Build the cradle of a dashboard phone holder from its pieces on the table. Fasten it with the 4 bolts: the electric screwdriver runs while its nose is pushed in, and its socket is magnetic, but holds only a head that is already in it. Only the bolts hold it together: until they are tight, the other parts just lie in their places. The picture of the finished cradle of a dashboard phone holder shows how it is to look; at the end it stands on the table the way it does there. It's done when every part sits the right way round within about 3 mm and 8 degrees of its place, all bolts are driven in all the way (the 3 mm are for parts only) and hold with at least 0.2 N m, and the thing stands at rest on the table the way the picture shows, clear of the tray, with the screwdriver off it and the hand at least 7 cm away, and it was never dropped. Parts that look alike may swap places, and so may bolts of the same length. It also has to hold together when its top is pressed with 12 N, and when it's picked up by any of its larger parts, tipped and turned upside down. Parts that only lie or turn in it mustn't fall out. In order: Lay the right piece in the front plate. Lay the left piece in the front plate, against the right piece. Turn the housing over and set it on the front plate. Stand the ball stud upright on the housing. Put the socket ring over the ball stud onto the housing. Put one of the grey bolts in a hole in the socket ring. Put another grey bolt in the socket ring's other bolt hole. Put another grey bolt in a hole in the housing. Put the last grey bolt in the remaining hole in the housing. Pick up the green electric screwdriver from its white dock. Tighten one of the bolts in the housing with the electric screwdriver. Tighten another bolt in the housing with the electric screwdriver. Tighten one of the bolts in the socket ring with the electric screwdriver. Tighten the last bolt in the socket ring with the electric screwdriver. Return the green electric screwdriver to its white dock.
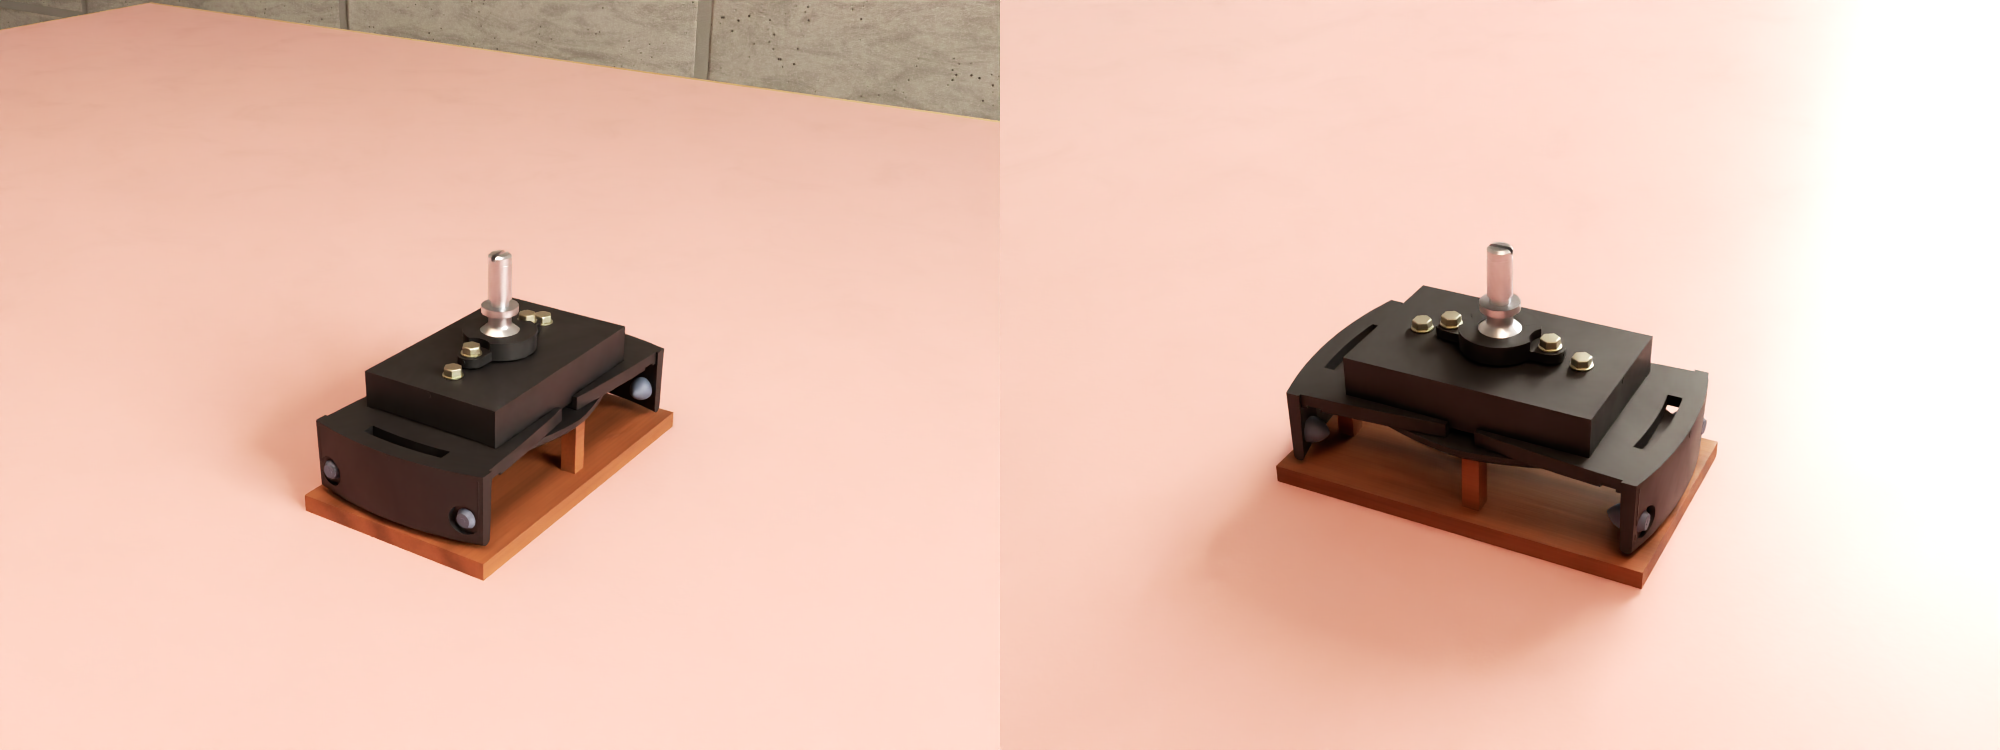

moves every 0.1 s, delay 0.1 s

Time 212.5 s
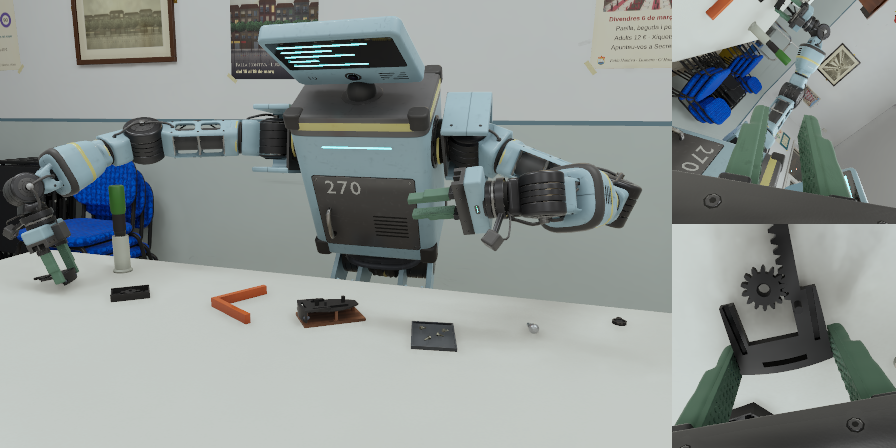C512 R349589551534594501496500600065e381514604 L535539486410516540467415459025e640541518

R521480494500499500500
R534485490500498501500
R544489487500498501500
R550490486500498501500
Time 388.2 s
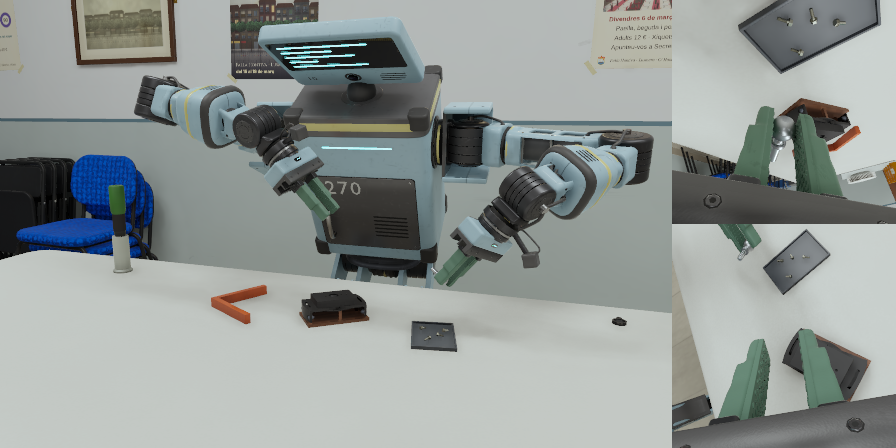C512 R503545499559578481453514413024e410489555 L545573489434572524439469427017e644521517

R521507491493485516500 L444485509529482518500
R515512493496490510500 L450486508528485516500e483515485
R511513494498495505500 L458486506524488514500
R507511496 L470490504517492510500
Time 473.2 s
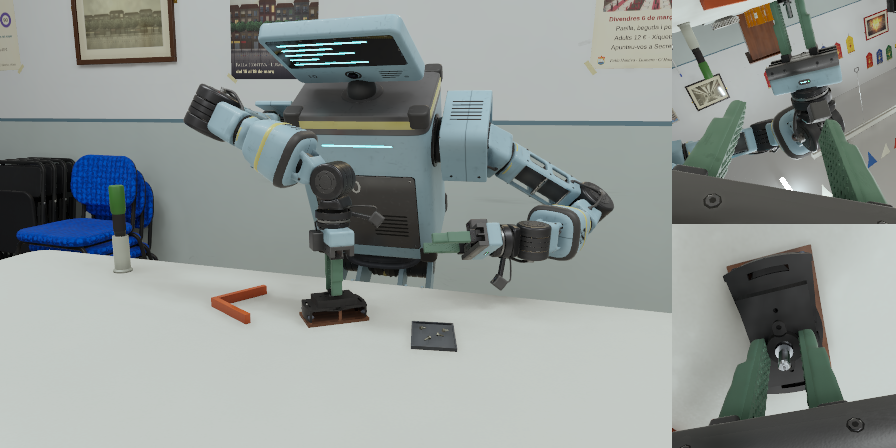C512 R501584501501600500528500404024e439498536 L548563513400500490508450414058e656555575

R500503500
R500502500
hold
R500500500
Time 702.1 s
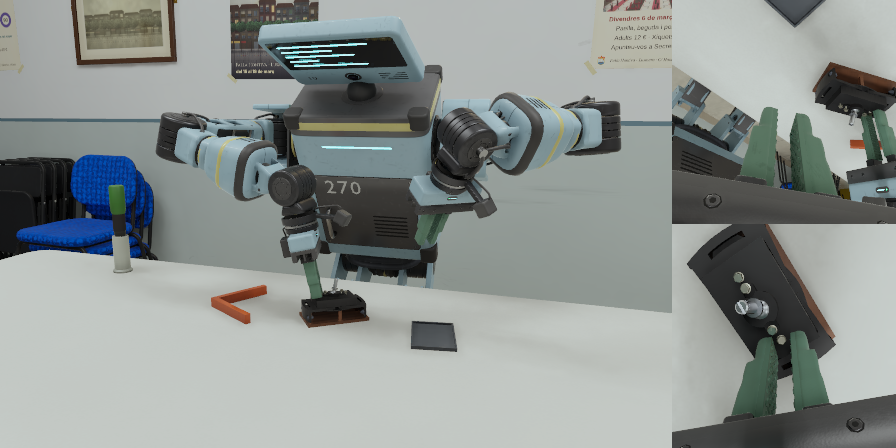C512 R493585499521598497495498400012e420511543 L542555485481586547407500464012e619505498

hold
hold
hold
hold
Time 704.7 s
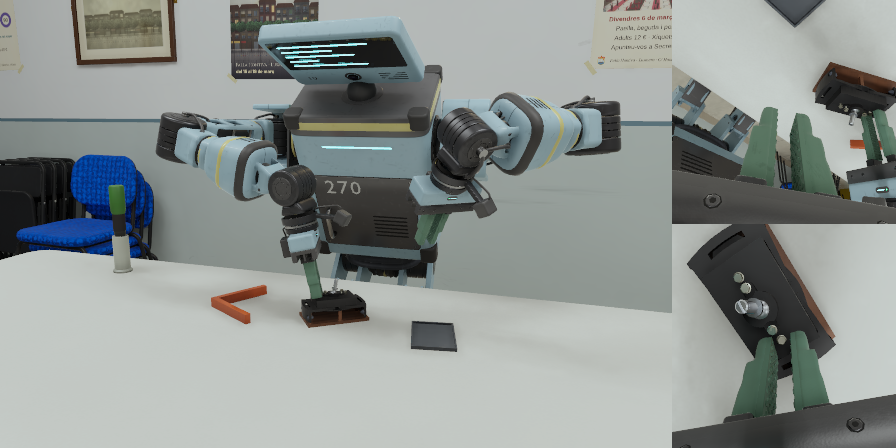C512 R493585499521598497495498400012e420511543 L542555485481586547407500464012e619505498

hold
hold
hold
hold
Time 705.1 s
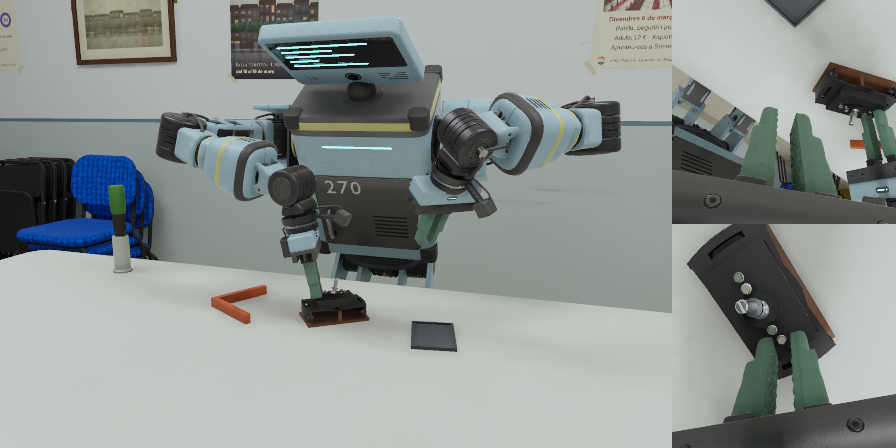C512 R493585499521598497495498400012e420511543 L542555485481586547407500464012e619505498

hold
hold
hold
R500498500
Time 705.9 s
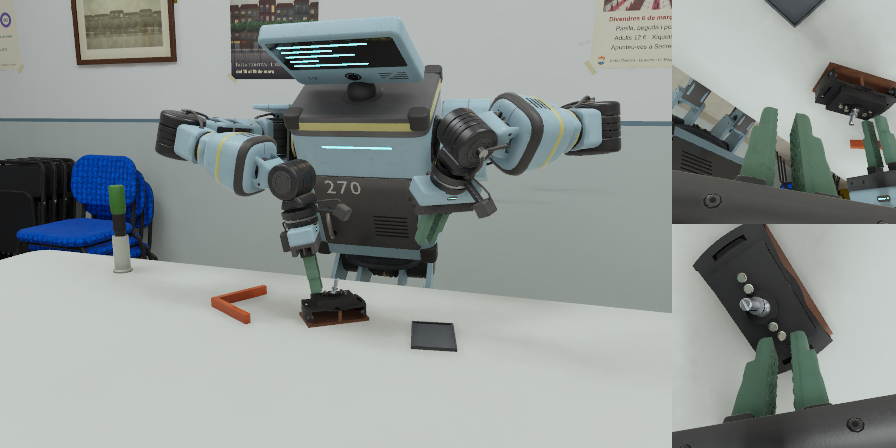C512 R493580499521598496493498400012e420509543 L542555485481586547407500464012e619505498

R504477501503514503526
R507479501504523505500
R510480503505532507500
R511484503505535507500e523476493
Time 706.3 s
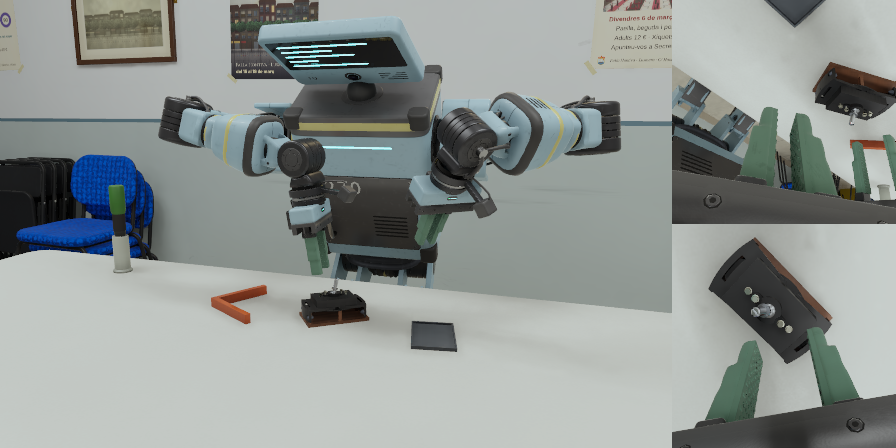C512 R496571500513599497460502408038e425501541 L542555485481586547407500464012e619505498

R510488503504534507500
R508495503502528506500
R506504503502520504500
R504511501501512503500
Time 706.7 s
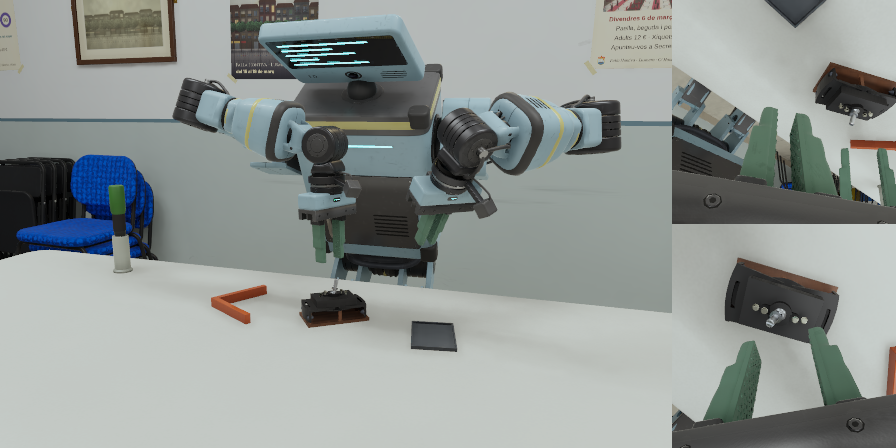C512 R500568502503600498426501433038e433494539 L542555485481586547407500464012e619505498

R503517500500505501500
R502516500
R500510500500500500500
R499505500
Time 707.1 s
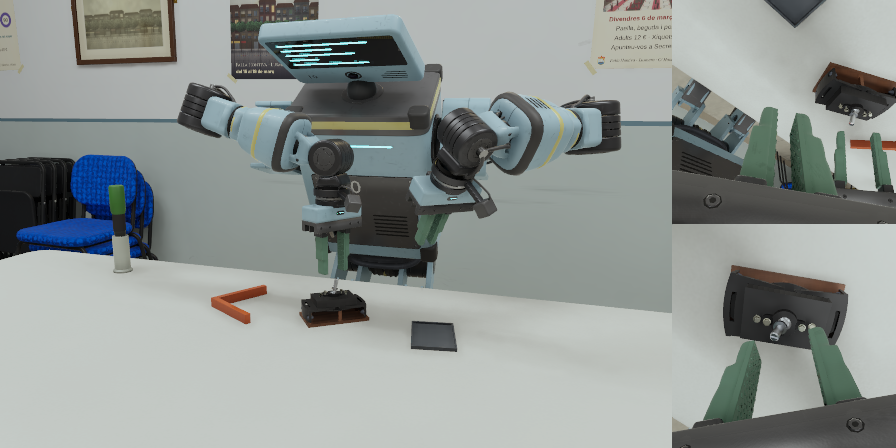C512 R501574502501600498423500436038e435497538 L542555485481586547407500464012e619505498

R500502500
hold
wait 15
R500501500
R500503500
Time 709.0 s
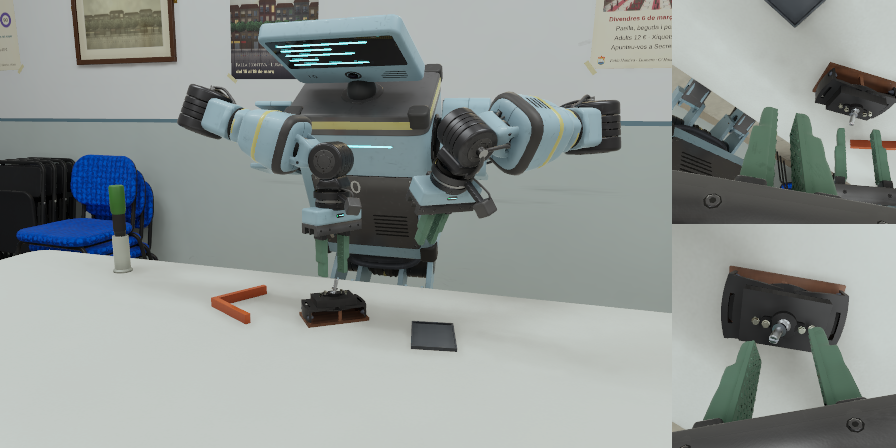C512 R501575502501600498423500436038e435498538 L542555485481586547407500464012e619505498

R500505500
R500508500
R500510500
R501508500
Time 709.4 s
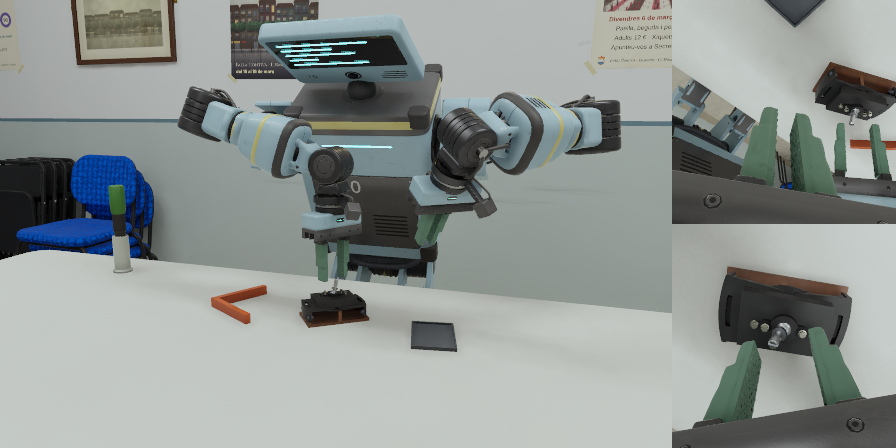C512 R501578502502600498423500436038e435500537 L542555485481586547407500464012e619505498

R501505500
hold
R500500500501500500500
R500500500
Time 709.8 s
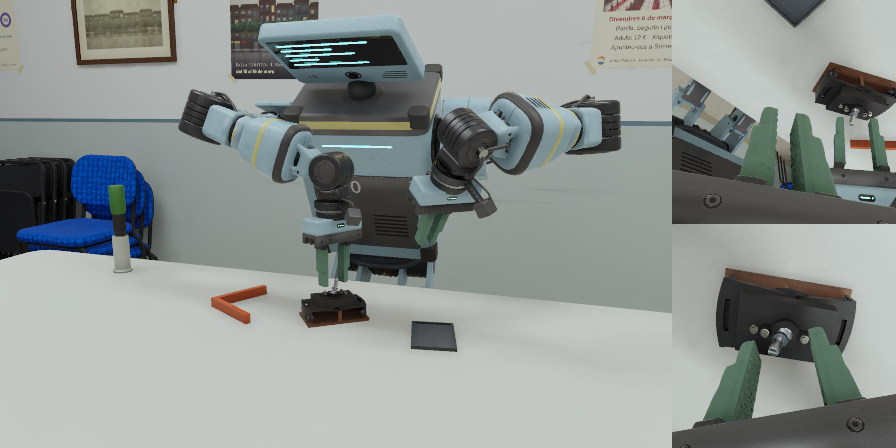C512 R501580502501600498423500436038e436500537 L542555485481586547407500464012e619505498

hold
hold
R500500500500500500497
hold
R500500500500500500497
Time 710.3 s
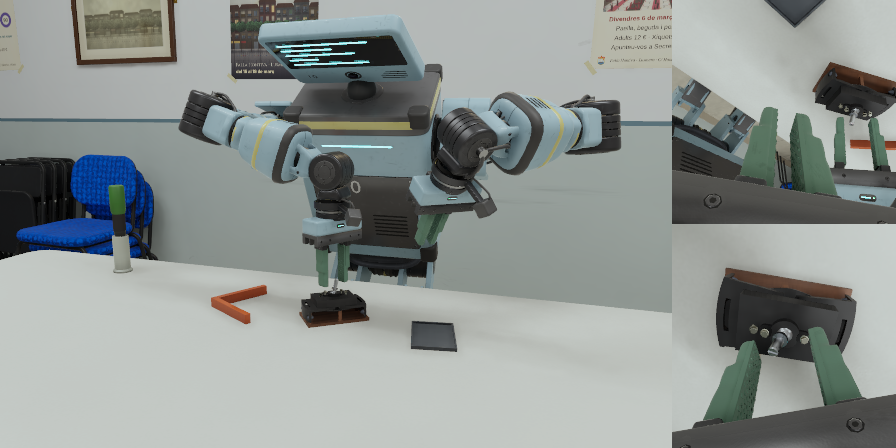C512 R501580502501600499423500436035e436501537 L542555485481586547407500464012e619505498

hold
R500500500500500500497
hold
R500500500500500500497
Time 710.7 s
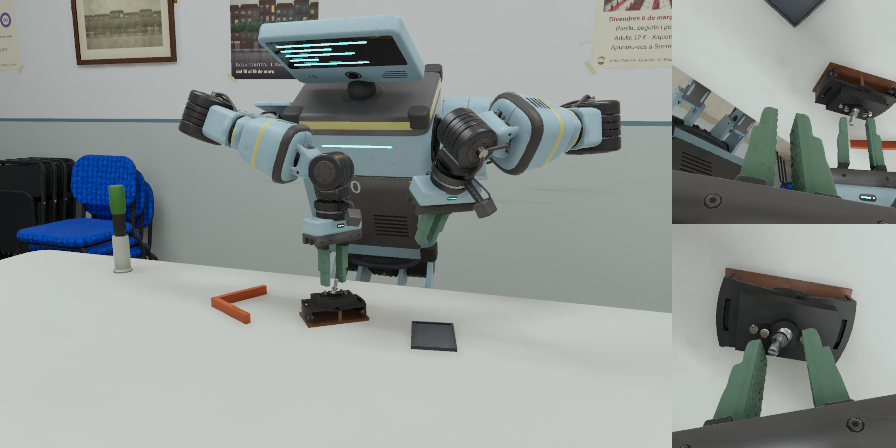C512 R501580502501600499423500436029e436501537 L542555485481586547407500464012e619505498

hold
R500500500500500500497
hold
R500500500500500500497
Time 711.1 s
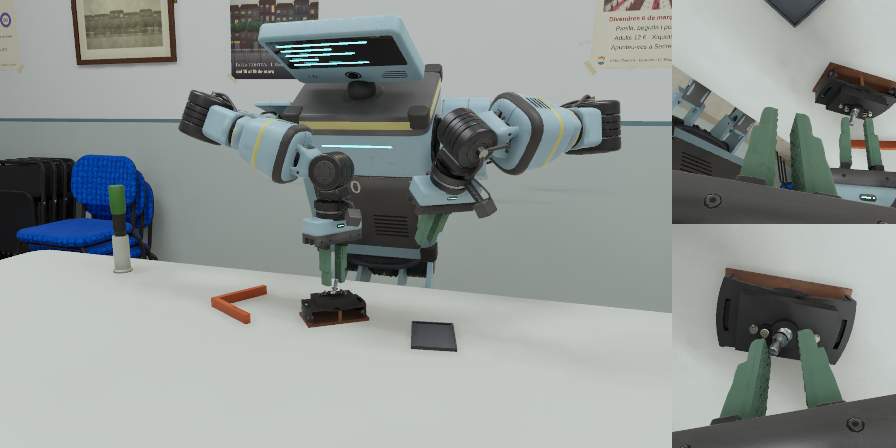C512 R501580502501600499423500436023e436501537 L542555485481586547407500464012e619505498

hold
R500500500500500500497
hold
R500500500500500500497
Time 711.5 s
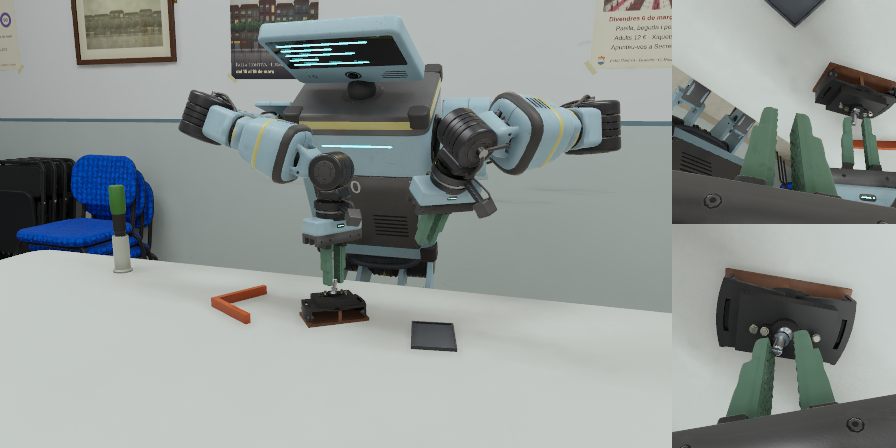C512 R501580502501600499423500436017e436501537 L542555485481586547407500464012e619505498

hold
R500500500500500500497
hold
R500500500500500500497
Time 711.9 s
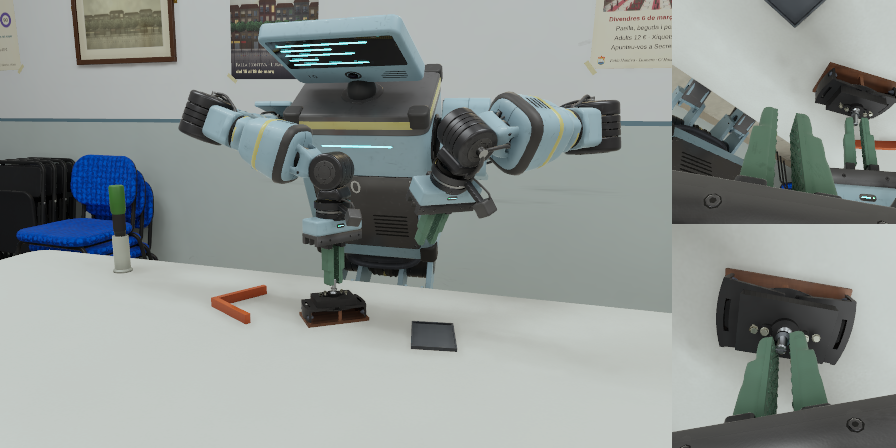C512 R501580502501600499423500436011e436501537 L542555485481586547407500464012e619505498

hold
R500500500500500500497
hold
hold
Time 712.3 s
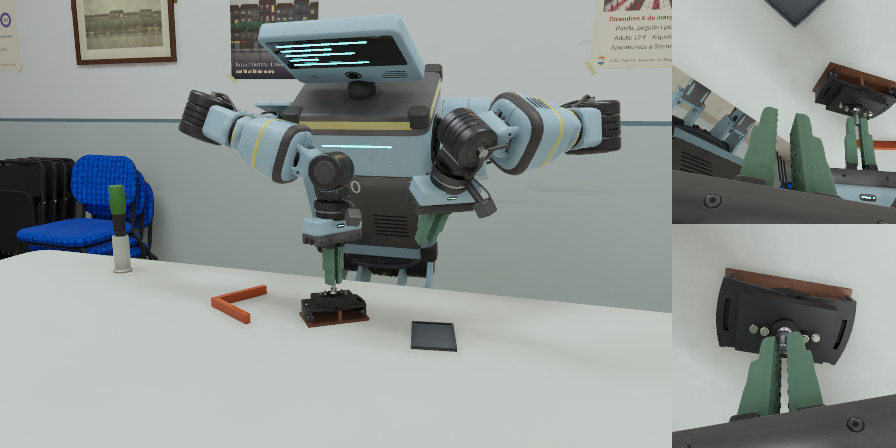C512 R501580502501600499423500436007e436501537 L542555485481586547407500464012e619505498

hold
hold
hold
hold
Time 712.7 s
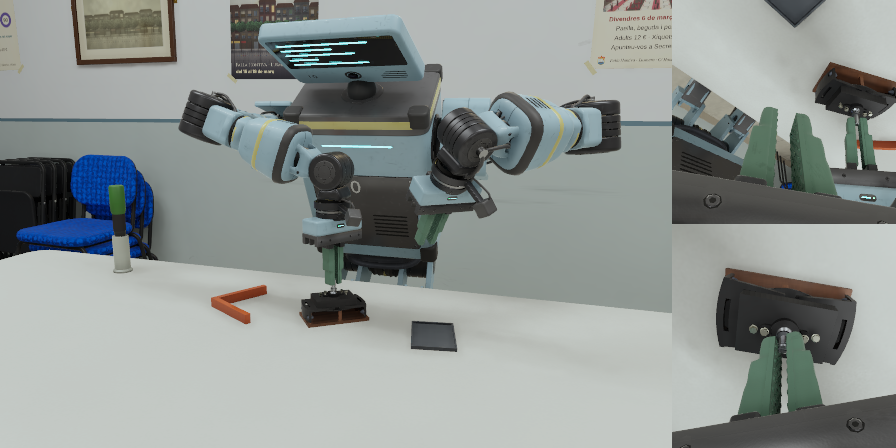C512 R501580502501600499423500436007e436501537 L542555485481586547407500464012e619505498

hold
R500500500500500500515
hold
hold
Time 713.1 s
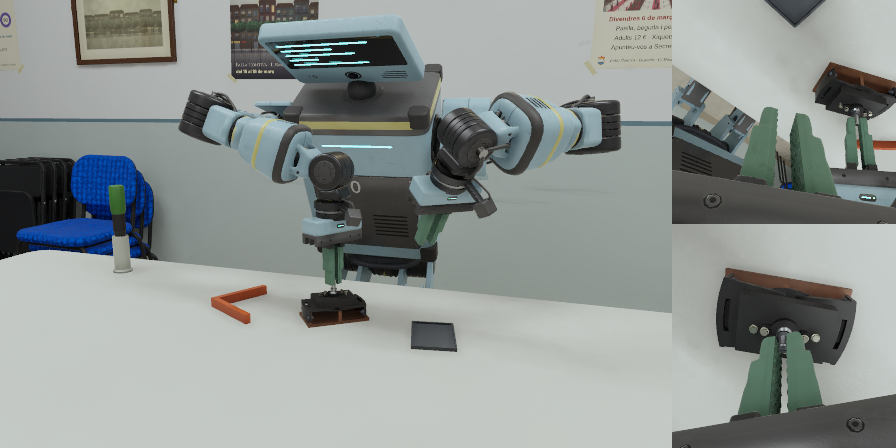C512 R501580502501600499423500436018e436501537 L542555485481586547407500464012e619505498

hold
hold
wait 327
R500497500
R500494500
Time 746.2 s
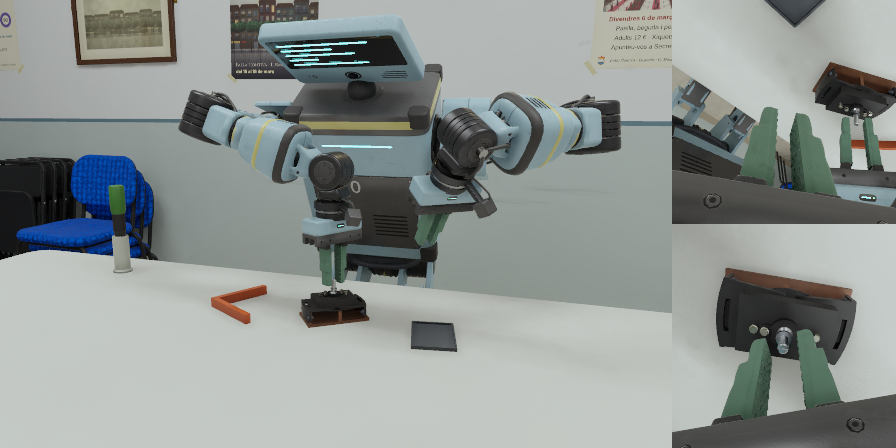C512 R501579502501600499423500436022e436500537 L542555485481586547407500464012e619505498

R500489501500501500500
R499483502
R493480505500505500500
R485480509500512500540e485482511
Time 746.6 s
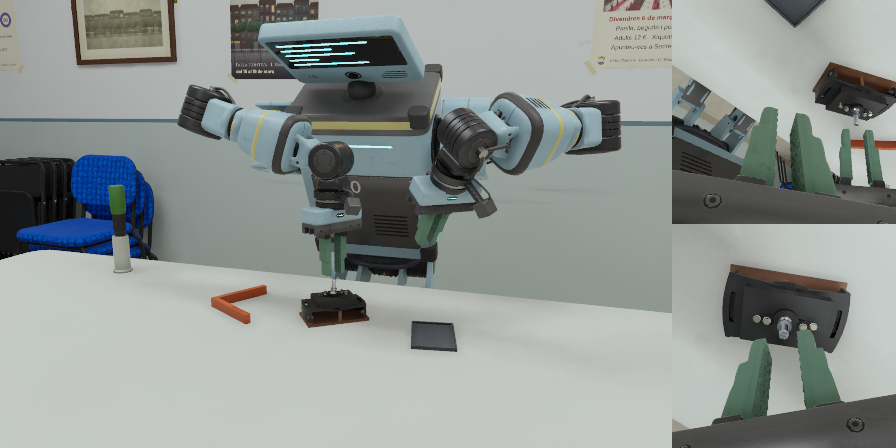C512 R500572503501600499420500439022e434496538 L542555485481586547407500464012e619505499

R473482515500519500540
R462485522501525500540
R456488526501529500533
R453491529501531500500
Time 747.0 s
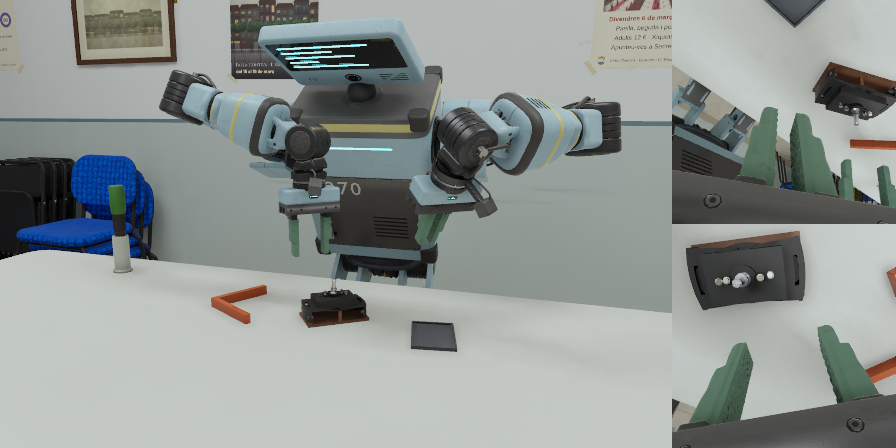C512 R485566512501600498404500472066e419489548 L542555485481586547407500464012e619506498

R454490529501532500500e461486537
R456489529501533500500
R457487529501532500500
R456487530501532500500
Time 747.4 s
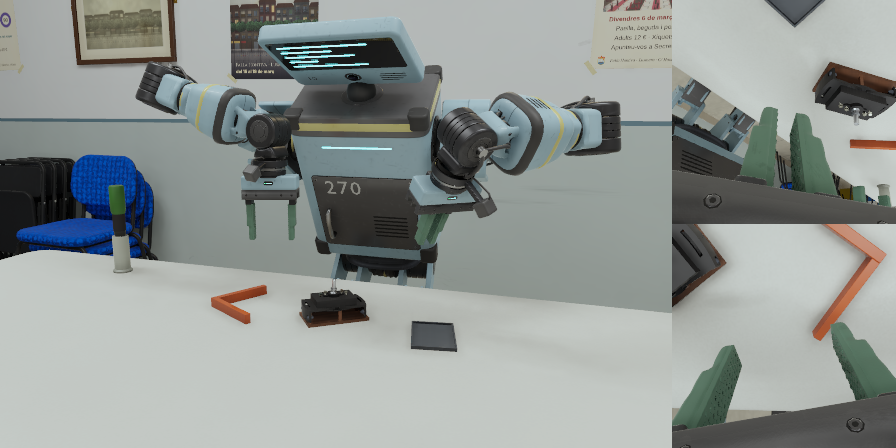C512 R465561525501600498402501521070e402484566 L542555485481586547407500464012e619505498

R456487528501532500500e466507548
R456487526501532500500e468514548
R456487526501532500500e471520550
R456488526501532500500e475525550
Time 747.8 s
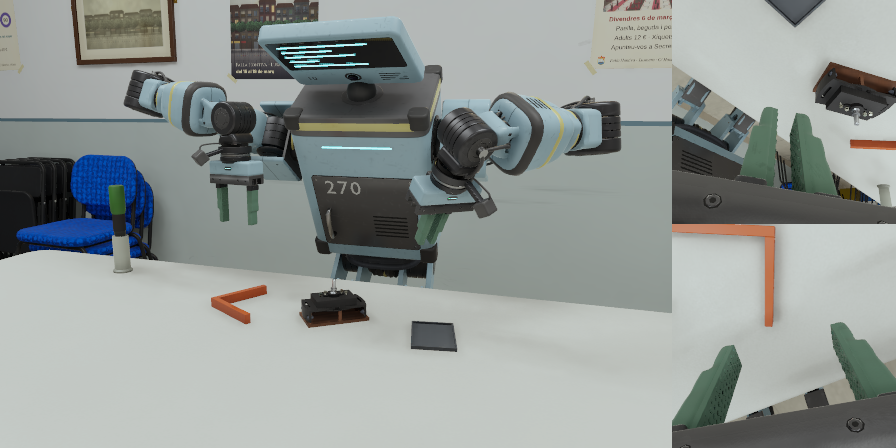C512 R446554537501600498424502565070e388490589 L542555485481586547407499464012e619505498

R454490528501532501500
R452492528501532501500
R453492528501532500500e490529553
R454489528501532500500
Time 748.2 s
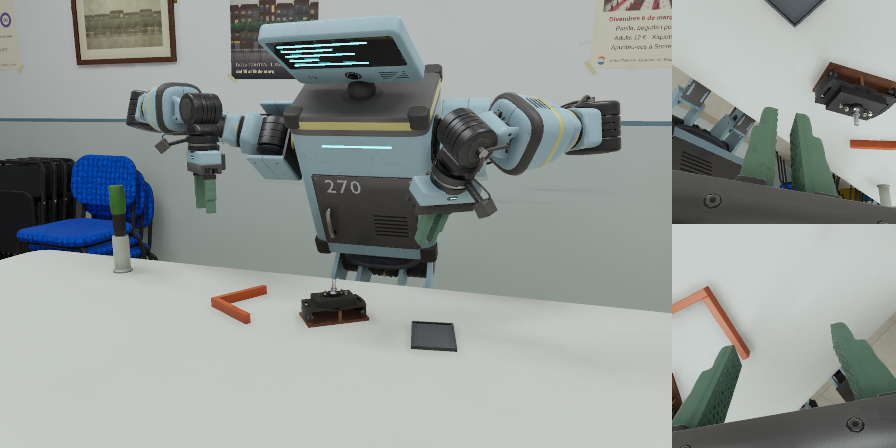C512 R425550550501600498464502593070e381501613 L542555485481586547407500464012e619505498

R455488528501532501500
R457487528501532501500
R456488529501532500500
R453488530501532500500
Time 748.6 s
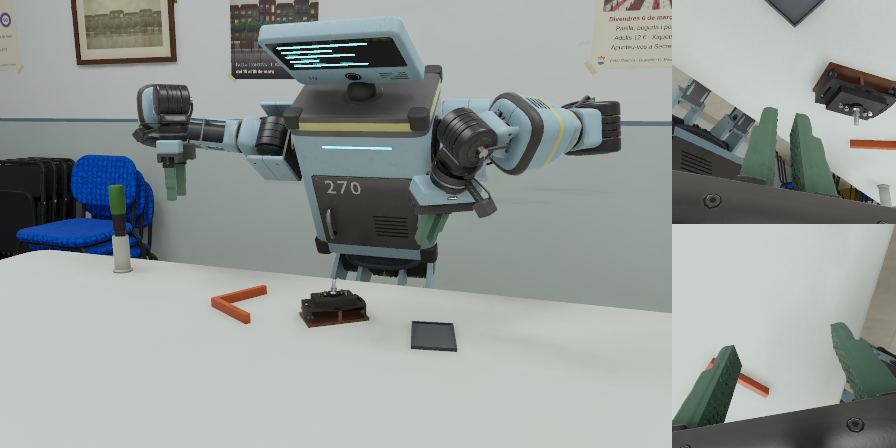C512 R406545562500600499512501599070e382512633 L542555485481586547407500464012e619505498

R453488530501532500500
R453486529501532501500e509509527
R457487526502530501500 Le500500500
R462489522501526500500e506500515
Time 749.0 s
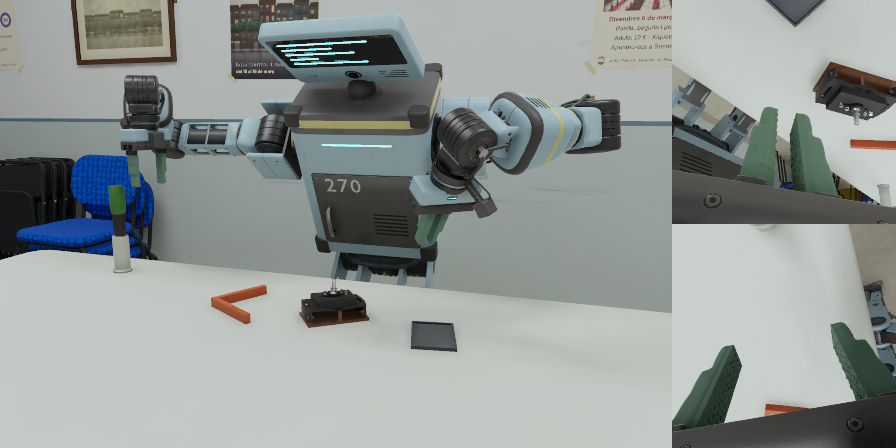C512 R387539575500600500556500583070e386517645 L542554485481586547407499464012e619505499

R464491520501525500500e506494515 Le500503500
R463492520501525501500e506490514
R464496520501525501500e506492513
R472500516500520501500e505493511 Le500503499
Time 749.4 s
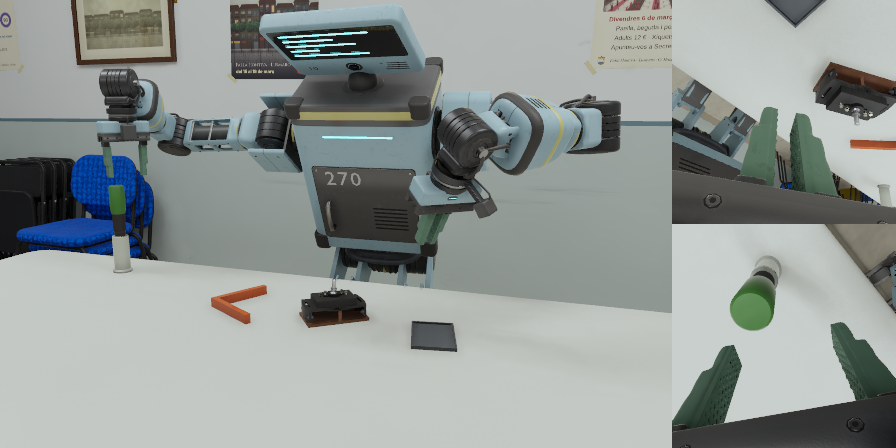C512 R371536584500600500583500555070e389514651 L542554485481586547407500464012e619503499

R481506511500513501500
R491506506e504496506
R497503501500502501500 Le500497500
R500504500e502496502
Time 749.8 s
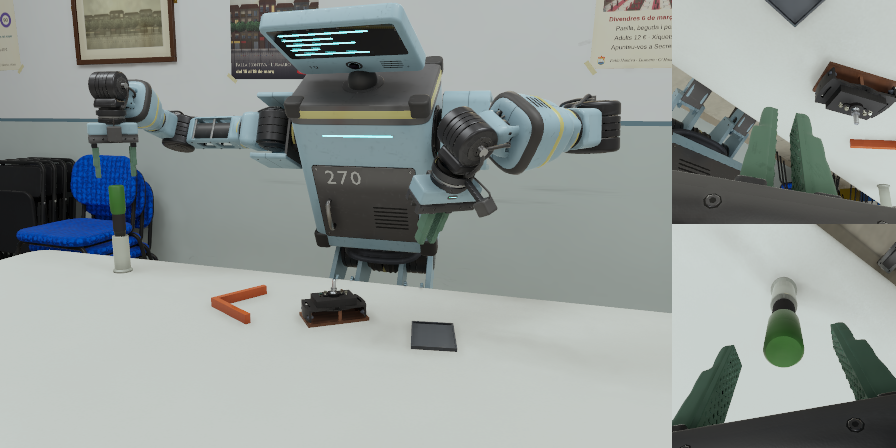C512 R366538587500600500590500544070e390513654 L542554485481586547407499464012e619504499

Le501504499
Re502494502
Le501505499
Re501496501
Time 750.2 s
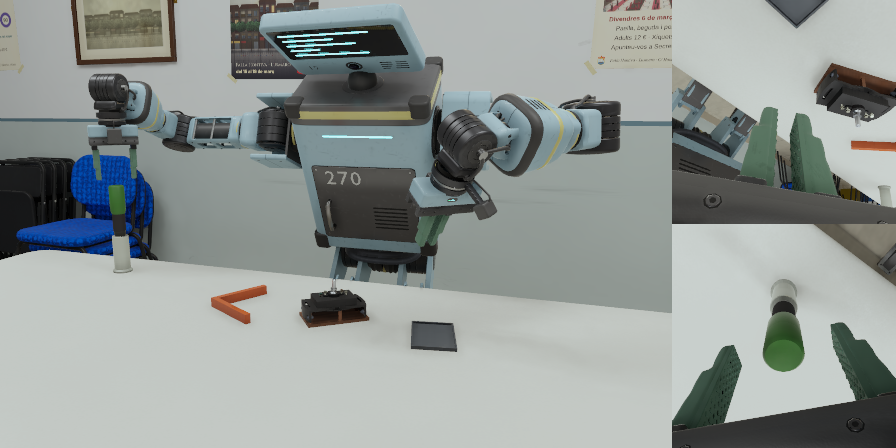C512 R366539587500600501590500544070e390513654 L542555485481586547407500464012e619504499

Le501505499
Re502496501
Le500504499
Re502495502
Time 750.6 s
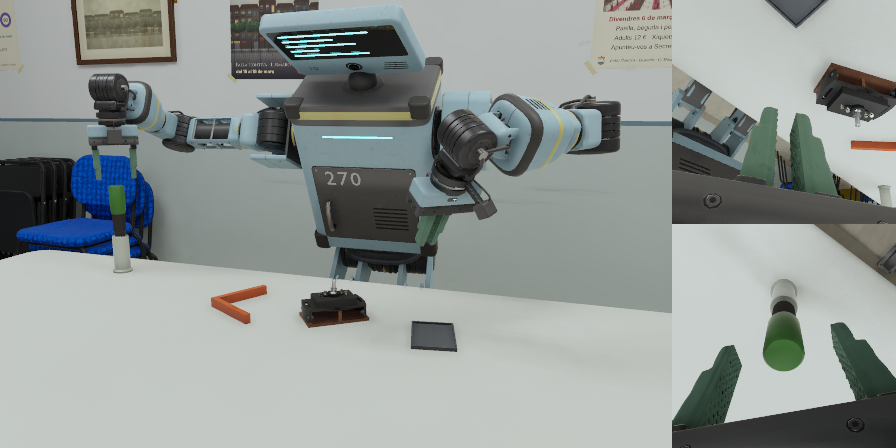C512 R366538587499600501590500544070e390513654 L542554485481586547407499464012e619504499

Le500505499
Re502496502
Le501505499
Re502496501
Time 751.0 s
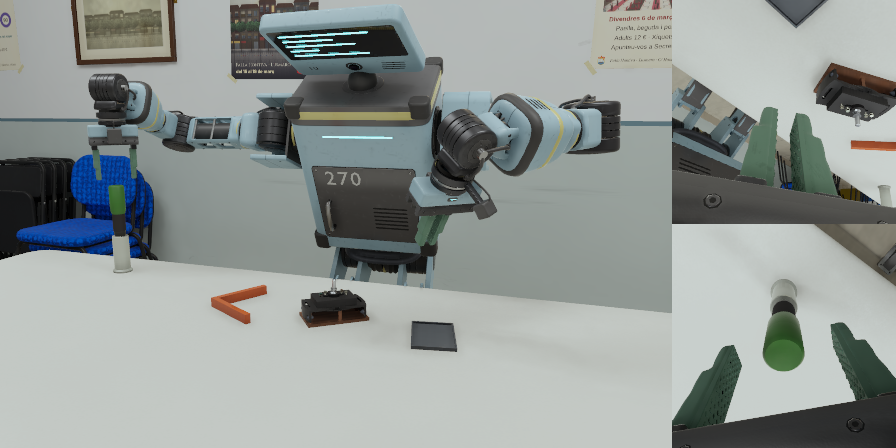C512 R366538587499600501590500544070e390513654 L542554485481586547407499464012e619504499

Le500505499
Re502495502
Le501505499
Re502496501
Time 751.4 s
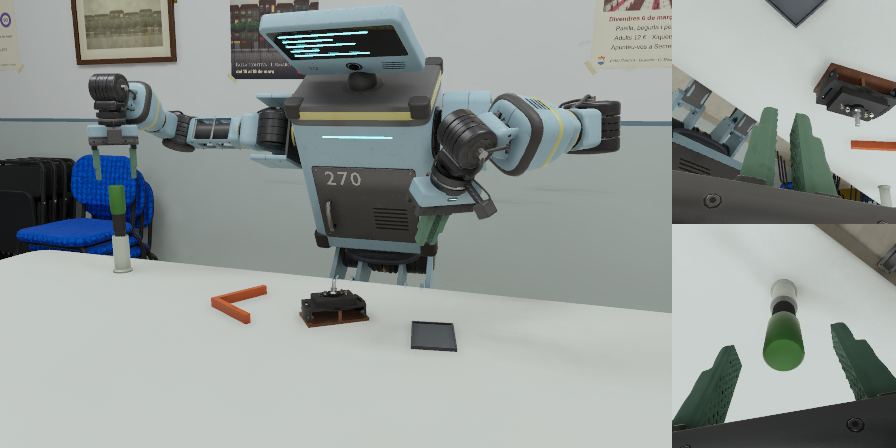C512 R366538587499600501590500544070e390513654 L542554485481586547407499464012e619504499

Le500505499
Re502495502
Le500505499
Re502496501
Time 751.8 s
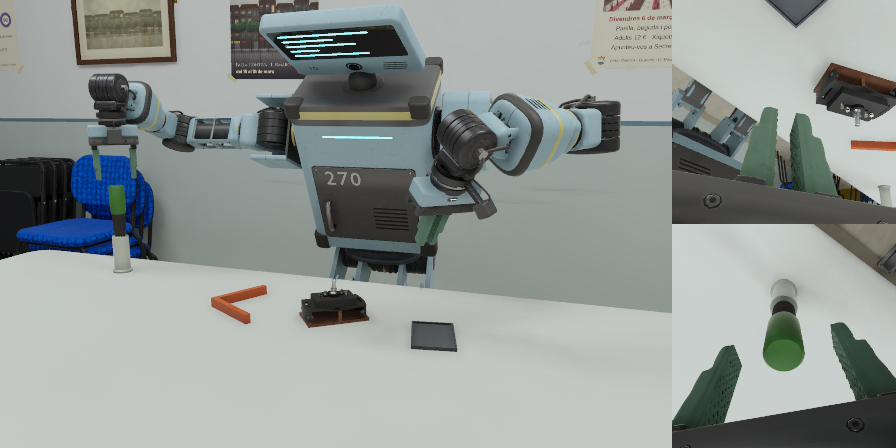C512 R366538587499600500590500544070e390513654 L542554485481586547407499464012e619504499

Le501505499
Re502496502
Le500505499
Re502495502
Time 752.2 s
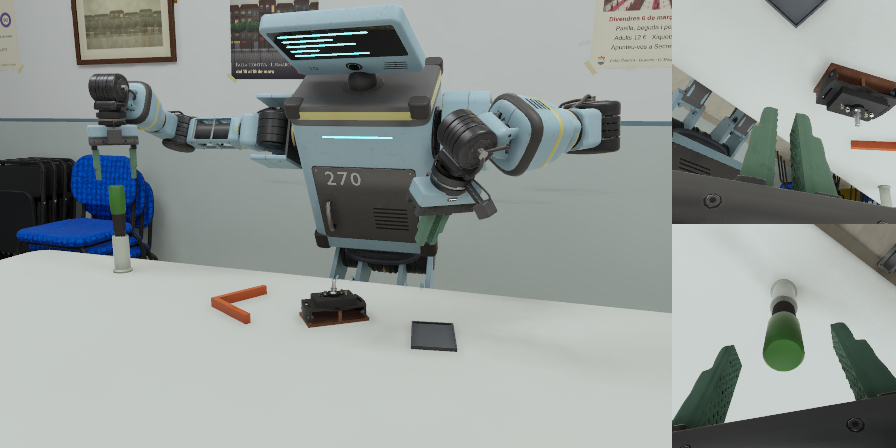C512 R366538587499600501590500544070e390513654 L542554485481586547407499464012e619504499

Le501505499
Re502496502
Le500505499
Re502496501
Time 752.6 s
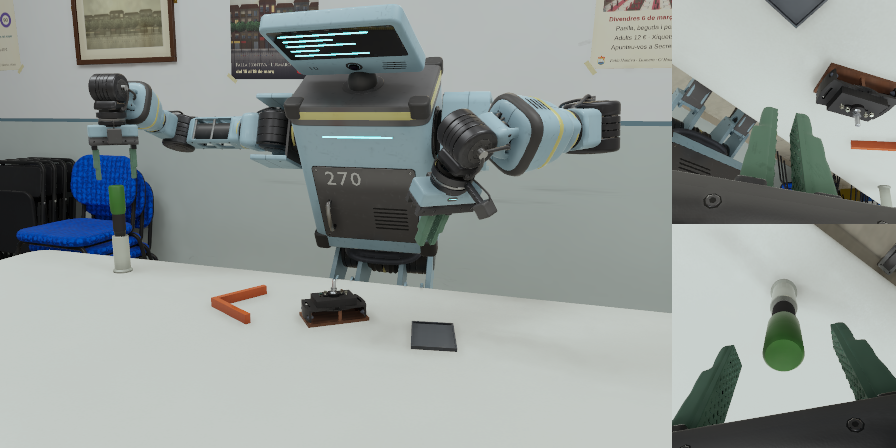C512 R366538587499600501590500544070e390513654 L542554485481586547407499464012e619504499

Le501505499
Re502495502
hold
hold
